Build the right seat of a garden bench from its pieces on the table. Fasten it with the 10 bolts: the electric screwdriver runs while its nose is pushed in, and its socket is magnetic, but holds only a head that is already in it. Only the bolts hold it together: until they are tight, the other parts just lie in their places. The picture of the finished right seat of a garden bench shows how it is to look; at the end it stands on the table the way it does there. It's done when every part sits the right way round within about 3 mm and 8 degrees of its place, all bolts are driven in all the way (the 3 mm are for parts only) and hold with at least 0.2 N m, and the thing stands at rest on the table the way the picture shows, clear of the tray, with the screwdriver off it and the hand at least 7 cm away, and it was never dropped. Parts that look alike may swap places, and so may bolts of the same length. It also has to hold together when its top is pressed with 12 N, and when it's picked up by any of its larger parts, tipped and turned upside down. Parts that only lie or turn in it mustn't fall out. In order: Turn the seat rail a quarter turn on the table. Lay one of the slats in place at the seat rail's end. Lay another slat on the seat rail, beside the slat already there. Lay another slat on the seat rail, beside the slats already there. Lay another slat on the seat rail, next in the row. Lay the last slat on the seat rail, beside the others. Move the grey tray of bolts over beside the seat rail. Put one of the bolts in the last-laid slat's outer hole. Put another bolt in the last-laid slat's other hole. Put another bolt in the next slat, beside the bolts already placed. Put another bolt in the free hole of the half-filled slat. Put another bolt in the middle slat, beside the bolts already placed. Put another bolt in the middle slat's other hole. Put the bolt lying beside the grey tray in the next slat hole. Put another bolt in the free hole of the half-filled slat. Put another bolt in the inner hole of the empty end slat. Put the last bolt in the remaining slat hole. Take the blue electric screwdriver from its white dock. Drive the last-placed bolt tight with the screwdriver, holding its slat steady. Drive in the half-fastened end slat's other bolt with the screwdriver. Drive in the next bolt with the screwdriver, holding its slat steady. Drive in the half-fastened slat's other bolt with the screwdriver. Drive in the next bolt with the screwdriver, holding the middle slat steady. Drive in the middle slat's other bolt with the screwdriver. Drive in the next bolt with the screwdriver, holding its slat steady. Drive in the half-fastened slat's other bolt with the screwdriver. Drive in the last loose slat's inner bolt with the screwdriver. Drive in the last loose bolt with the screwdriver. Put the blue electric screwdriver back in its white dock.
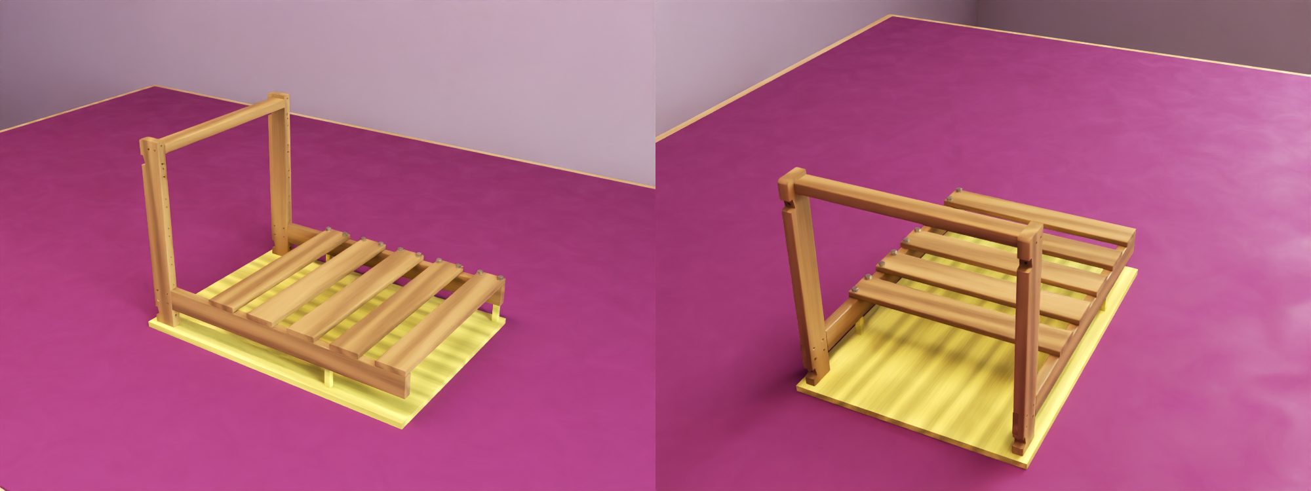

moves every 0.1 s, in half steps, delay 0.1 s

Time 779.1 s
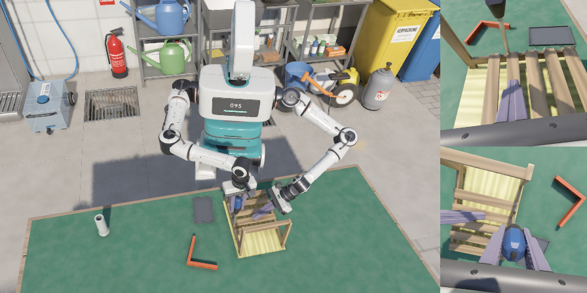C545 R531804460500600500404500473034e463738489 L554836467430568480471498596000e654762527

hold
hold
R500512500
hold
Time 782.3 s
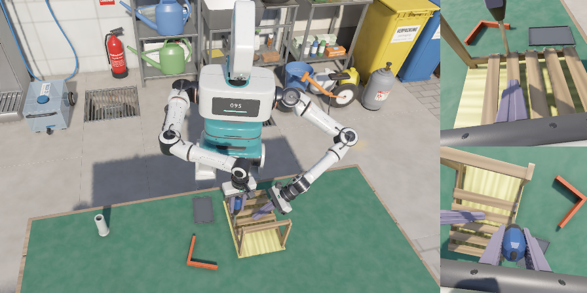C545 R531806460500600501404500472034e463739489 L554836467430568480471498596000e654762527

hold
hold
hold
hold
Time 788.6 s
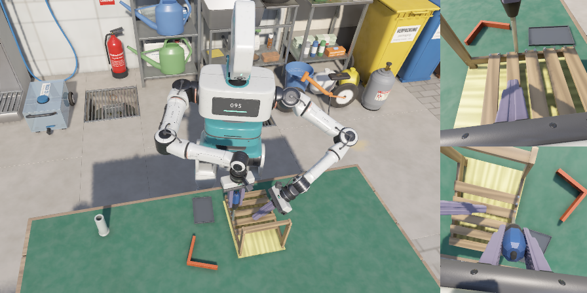C545 R530805466500600499404500473034e459739490 L554836467430568480471498596000e654762527

R499516502
hold
hold
R499516502
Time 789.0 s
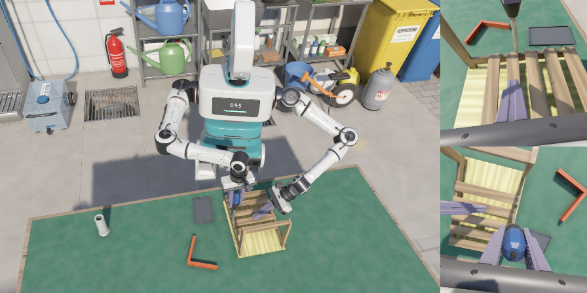C545 R530805466500600499404500473034e459739490 L554836467430568480471498596000e654762527

hold
R499518502
hold
hold
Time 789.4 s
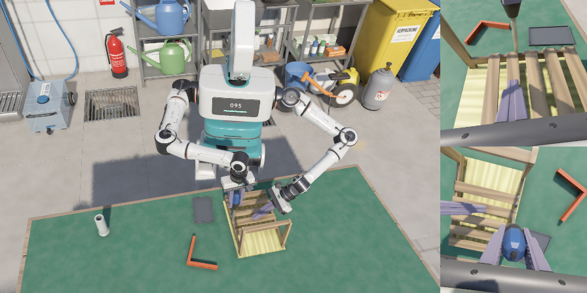C545 R530805466500600499404500473034e459739490 L554836467430568480471498596000e654762527

hold
hold
hold
hold
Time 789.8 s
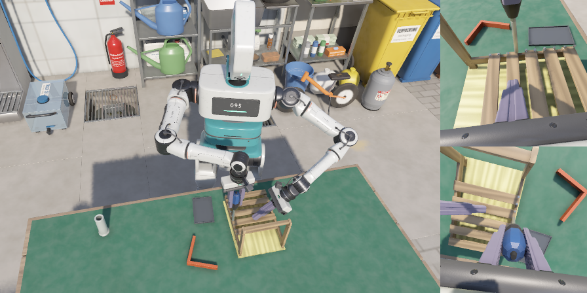C545 R530805466500600499404500473034e459739490 L554836467430568480471498596000e654762527

hold
hold
hold
hold
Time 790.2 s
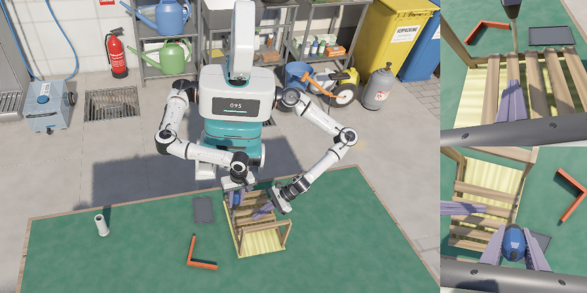C545 R530805466500600499404500473034e459739490 L554836467430568480471498596000e654762527

hold
hold
hold
hold
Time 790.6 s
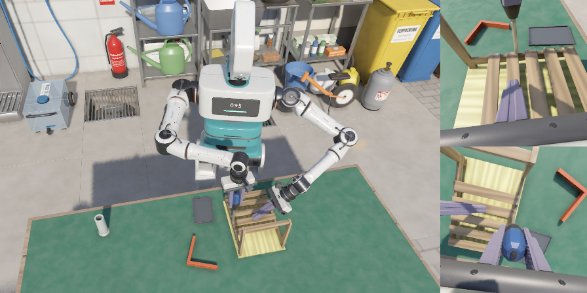C545 R530806466500600499404500473034e459739490 L554836467430568480471498596000e654762527

hold
hold
hold
hold
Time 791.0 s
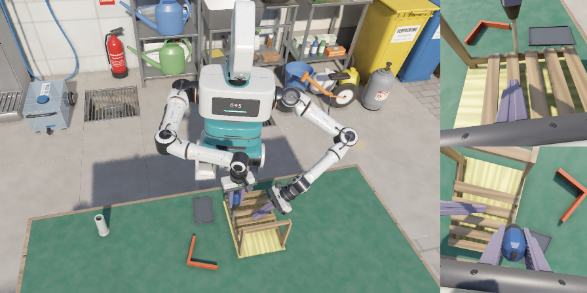C545 R530806466500600499404500473034e459739490 L554836467430568480471498596000e654762527

hold
hold
hold
hold
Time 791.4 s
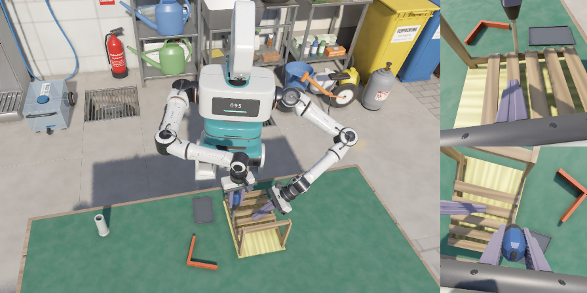C545 R530806466500600499404500472034e459739490 L554836467430568480471498596000e654762527

hold
hold
hold
hold
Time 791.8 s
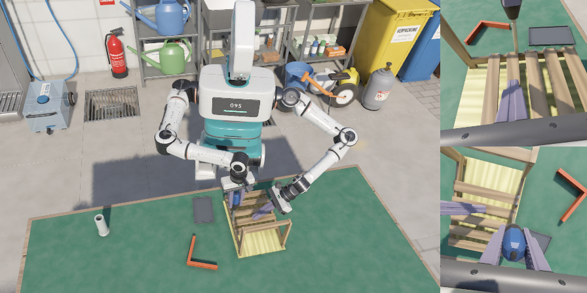C545 R530806466500600499404500473034e459739490 L554836467430568480471498596000e654762527

hold
R499508502
R499496502
R501484503
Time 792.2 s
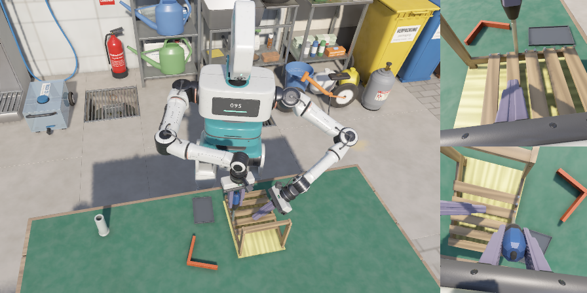C545 R530806466500600499404500473034e459739490 L554836467430568480471498596000e654762527

R501478504
R501468504
R499476502
R500486500 L501504503
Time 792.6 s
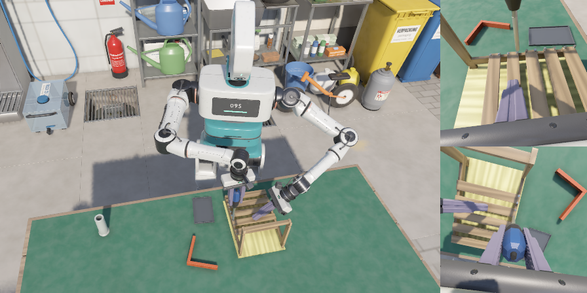C545 R530801467500600500404500473034e459737490 L554836467430568480471498596000e654762527

R499494502 L499500502
R500496506 L499498508
R498494510 L496494524500504500500
R498494512 L494494540
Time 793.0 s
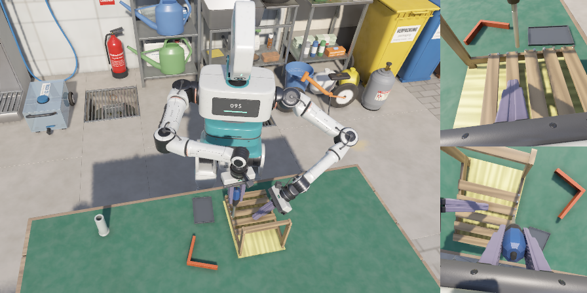C545 R530799467500600500404500473034e458736490 L554836468430569480471498596000e654762527

R496496511 L493498549498504499500
R496498511 L492502546500506500500
R498500512 L494506528
R498502512 L497510509
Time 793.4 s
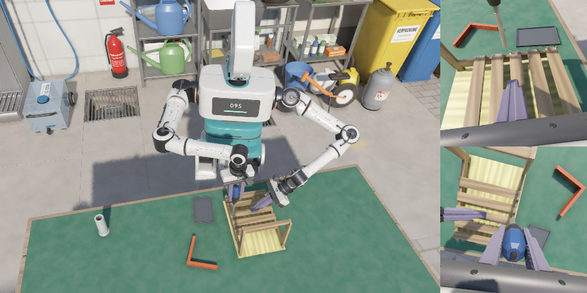C545 R529799470500600499404500473034e457736490 L553836477430569482474499597000e656760530

R498504510 L497508503
R499502508 L499508502
hold
hold
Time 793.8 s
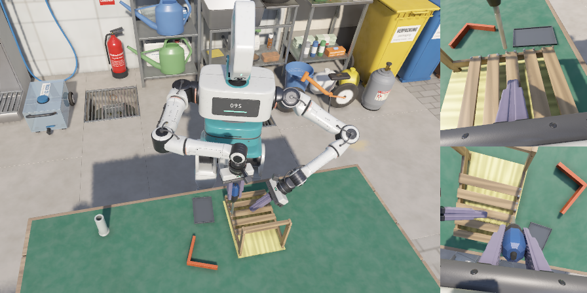C545 R529800472500600499404500473034e456736490 L552836478429568483475499597000e656761530

hold
hold
hold
hold
